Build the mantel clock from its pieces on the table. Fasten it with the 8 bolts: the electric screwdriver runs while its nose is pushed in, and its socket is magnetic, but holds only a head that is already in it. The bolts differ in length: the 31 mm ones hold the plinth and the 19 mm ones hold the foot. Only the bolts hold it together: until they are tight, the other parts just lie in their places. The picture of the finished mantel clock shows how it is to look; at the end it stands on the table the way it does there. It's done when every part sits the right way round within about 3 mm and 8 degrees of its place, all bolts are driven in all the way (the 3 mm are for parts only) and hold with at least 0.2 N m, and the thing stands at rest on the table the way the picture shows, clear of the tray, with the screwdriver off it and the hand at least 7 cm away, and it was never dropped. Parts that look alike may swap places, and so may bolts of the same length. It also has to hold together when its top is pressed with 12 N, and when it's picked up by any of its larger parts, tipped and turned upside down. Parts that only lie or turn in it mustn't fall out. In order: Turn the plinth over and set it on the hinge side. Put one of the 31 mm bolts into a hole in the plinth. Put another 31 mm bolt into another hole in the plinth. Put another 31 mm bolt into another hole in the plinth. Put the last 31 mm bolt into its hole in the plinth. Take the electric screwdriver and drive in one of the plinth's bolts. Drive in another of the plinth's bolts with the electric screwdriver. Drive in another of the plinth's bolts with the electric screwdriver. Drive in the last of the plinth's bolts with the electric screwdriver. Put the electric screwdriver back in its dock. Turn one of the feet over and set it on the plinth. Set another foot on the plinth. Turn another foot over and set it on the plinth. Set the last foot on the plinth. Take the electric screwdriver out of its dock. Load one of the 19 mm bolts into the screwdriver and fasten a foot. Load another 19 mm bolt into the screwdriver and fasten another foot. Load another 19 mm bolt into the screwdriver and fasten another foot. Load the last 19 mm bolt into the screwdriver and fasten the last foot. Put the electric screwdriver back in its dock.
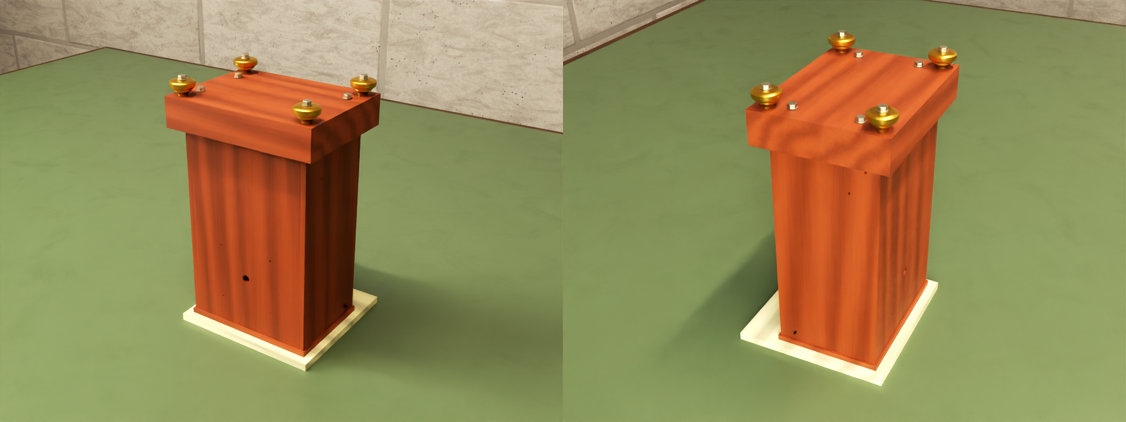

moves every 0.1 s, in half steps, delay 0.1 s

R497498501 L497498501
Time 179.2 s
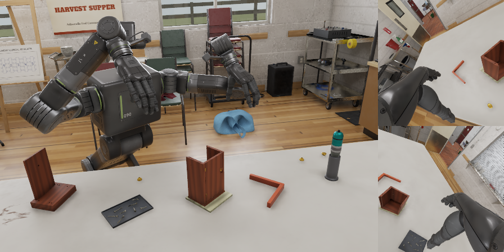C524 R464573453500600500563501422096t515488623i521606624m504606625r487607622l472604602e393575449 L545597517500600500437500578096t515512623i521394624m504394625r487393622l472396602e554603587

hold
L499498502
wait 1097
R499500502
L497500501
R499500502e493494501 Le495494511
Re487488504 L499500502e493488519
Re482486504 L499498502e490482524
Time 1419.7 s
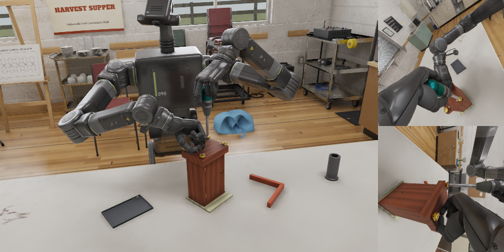C524 R504619459547571448574499567000t517539605i519556607m506543572r490541564l479539558e396605492 L512585483497600497581505558026t515473624i523432625m505431625r490457556l478458551e589586522

L499504502
hold
hold
L499506502
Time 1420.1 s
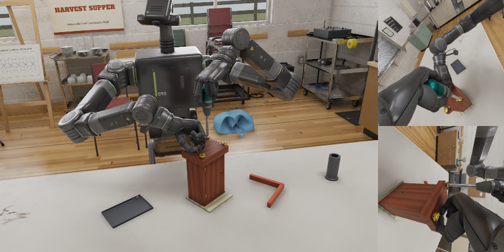C524 R504619459547571448574499567000t517539605i519556607m506543572r490541564l479539558e396605492 L512585483497600497581505558026t515473624i523432625m505431625r490457556l478458551e589586522

hold
hold
hold
L499504502500502500500
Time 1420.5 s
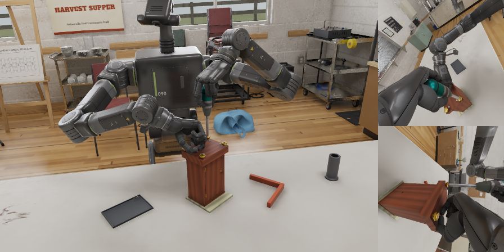C524 R504619459547571448574499567000t517539605i519556607m506543572r490541564l479539558e396605492 L512585483497600497581505558026t515473624i523432625m505431625r490457556l478458551e589586522

hold
hold
hold
hold
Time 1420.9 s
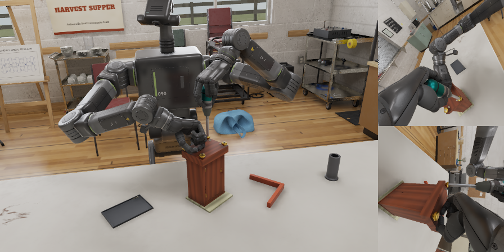C524 R504619459547571448574499567000t517539605i519556607m506543572r490541564l479539558e396605492 L512585483496600497582505557026t515473624i523432625m505431625r490457556l478458551e589586522

hold
hold
L499506502
hold
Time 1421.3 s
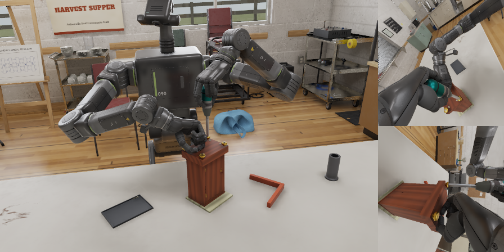C524 R504619459547571448574499567000t517539605i519556607m506543572r490541564l479539558e396605492 L512585483496600497582505557026t515473624i523432625m505431625r490457556l478458551e589586522

hold
L498504499501502498500
Lt503471490i499515496
L498504504t496475491i499515496
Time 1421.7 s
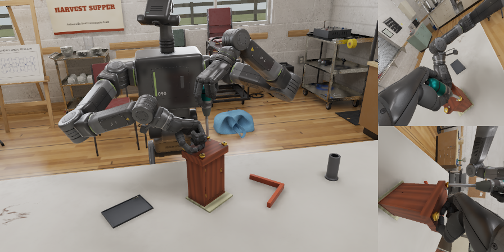C524 R504619459547571448574500567000t517539606i519556607m506543572r490541564l479539558e396605492 L512585483497600497582505557021t524469623i523432625m504434624r490457555l478458551e589586522

L499496502500500500500t491476491
Lt489476491
Lm501514495
Lt492475490i498513496
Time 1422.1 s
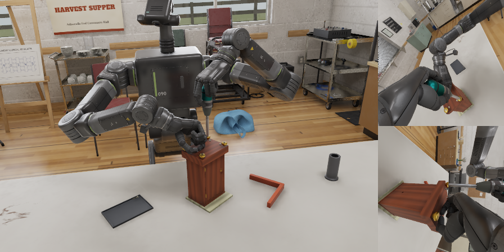C524 R504619459547571448574500567000t517539606i519556607m506543572r490541564l479539558e396605492 L512585483497600497582504557022t521470624i524434625m505432625r490457555l478458551e589586522

hold
Lt492474489
L498500499
L496500500t492474490
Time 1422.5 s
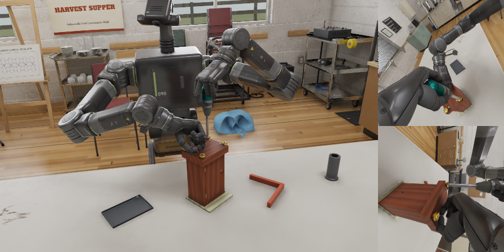C524 R504619459547571448574500567000t517539606i519556607m506543572r490541564l479539558e396605492 L512585483497600497582504557022t519470624i524434625m506432625r490457556l478458551e589586522

L495500502i498512497
Li498511497
Rm500500501 Lt496485495i499506498m500509497
Lt500498500i500500499m500501500
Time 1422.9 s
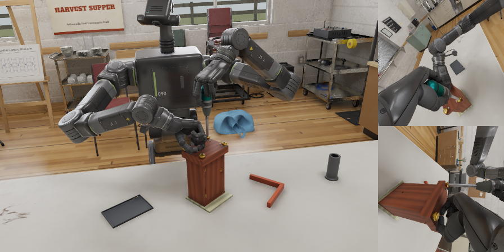C524 R504619459547571448574500567000t517539606i519556607m506543572r490541564l479539558e396605492 L511585483497600498582504557023t518471624i524435625m506432625r490457556l478458551e589586522

Lt501501500i500499500m500499500
Rl500500501 Lt500501500i500498500m500498500
Lt499501500i500498500m500498500
L499500502t499501500i500498500m500498500
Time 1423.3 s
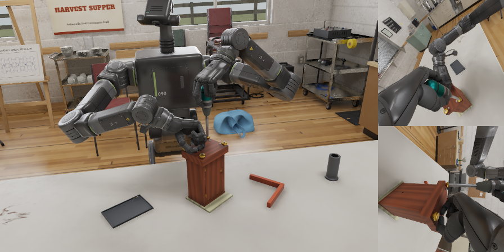C524 R504619459547571448574499567000t517539606i519556607m506543573r490541564l479539558e396605492 L511585483497600497582504557027t519473624i524432625m506430625r490457555l478458551e589586522

Lt499505500i500495500m500496500r500501502l500501501
Lt497506500m500497500r500501504l500502504
Lm500499500r500502507l500501503
Lt497502500r500500505l501502505
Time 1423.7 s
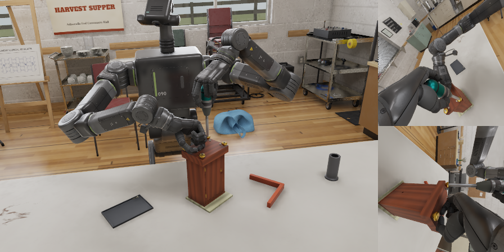C524 R504619459547571448574499567000t517539606i519556607m506543573r490541564l479539559e396605492 L512585483497600497582504557036t517478624i524428625m506426625r490458558l478460554e589586522

Lt499502500i499499500m501499500r500501505l501501505
L499500502500496500500r500501504
L501502503500494500500r500500502
L501502503500494500500r500500502
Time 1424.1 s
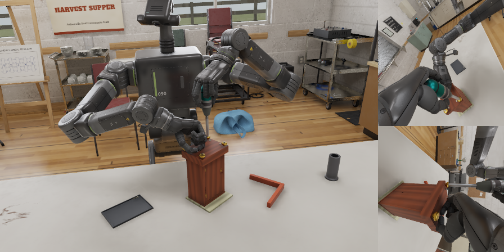C524 R504619459547571448574499567000t517539606i519556607m506543573r490541564l479539559e396605492 L512585483497600497581505558039t516480624i523426625m506426625r490460565l479461559e589586522

Lt499500500
Lr500501501
hold
hold
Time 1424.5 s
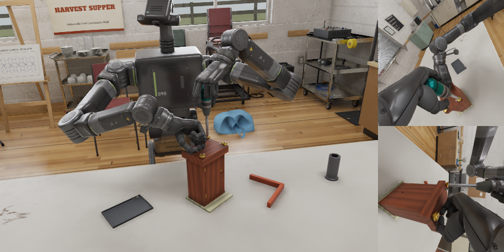C524 R504619459547571448574499567000t517539606i519556607m506543573r490541564l479539559e396605492 L512586483497600497580505560040t515481624i523426625m507426625r490460566l479461559e589586522

L499498502
hold
hold
hold
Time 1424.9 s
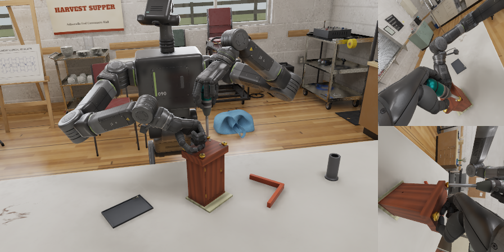C524 R504619459547571448574499567000t517539606i519556607m506543573r490541564l479539559e396605492 L512586483497600497580505560040t515481624i523426625m507426625r490460566l479461559e589586523

hold
hold
hold
hold
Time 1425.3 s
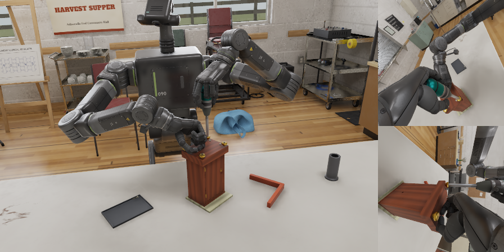C524 R504619459547571448574499567000t517539606i519556607m506543573r490541564l479539559e396605492 L512586483497600497580505560040t515481624i523426625m507426625r490460566l479461559e589586523

hold
hold
hold
hold
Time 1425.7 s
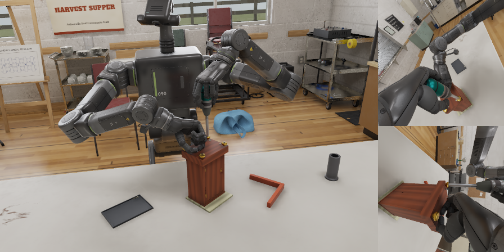C524 R504619459547571448574499567000t517539606i519556607m506543573r490541564l479539559e396605492 L512586483497600497580505560040t515481624i523426625m507426625r490460566l479461559e589586523

hold
hold
hold
hold
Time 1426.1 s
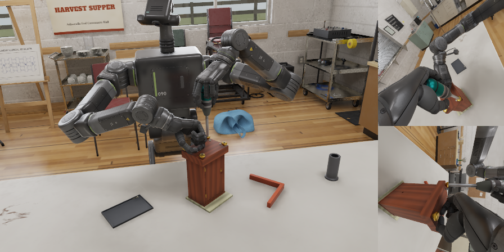C524 R504619459547571448574499567000t517539606i519556607m506543573r490541564l479539559e396605492 L512586483497600497580505560040t515481624i523426625m507426625r490460566l479461559e589586523

hold
hold
hold
L498496504
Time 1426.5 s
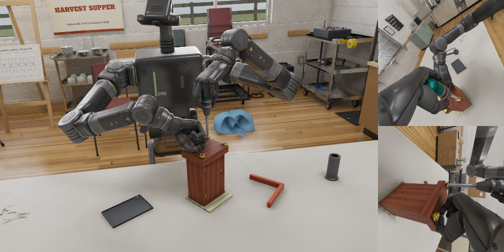C524 R504619459547571448574499567000t517539606i519556607m506543573r490541564l479539559e396605492 L512586483497600497580505560040t515481624i523426625m507426625r490460566l479461559e589586523

hold
hold
L497496501
hold
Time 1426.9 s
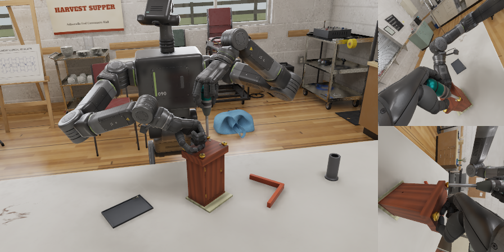C524 R504619459547571448574499567000t517539606i519556607m506543573r490541564l479539559e396605492 L512585483497600497580505560040t515481624i523426625m507426625r490460566l479461559e589586522

L499498502500498500500
hold
hold
Lt500501500i500498500m500499500
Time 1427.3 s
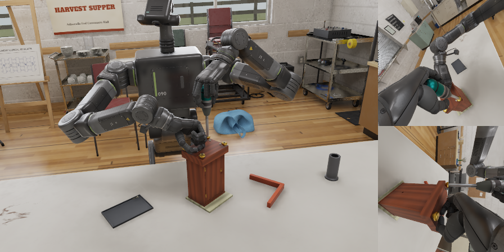C524 R504619459547571448574499567000t517539606i519556607m506543573r490541564l479539559e396605492 L512585483497600497579505561040t515481624i523426625m507426625r490460566l479461559e589586522

hold
Lt500498500i500501500m500502500
Lt501496499i500501500
Lt501489499i500505500m500506499r500500498l500500499
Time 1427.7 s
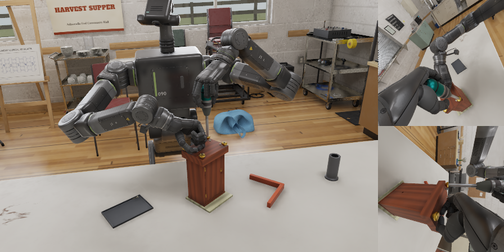C524 R504619459547571448574499567000t517539606i519556607m506543573r490541564l479539559e396605492 L512585483497600497579505561039t515480624i523426625m507426625r490460566l479461559e589586522

Lt501483496i500508499m499508497r500500497l500500497
Lt501485497m499507498r500500497
Lt501485496i499507499m499509497r500500497l501500497
Lt501484496i499507499m500510497r500500497l501499498
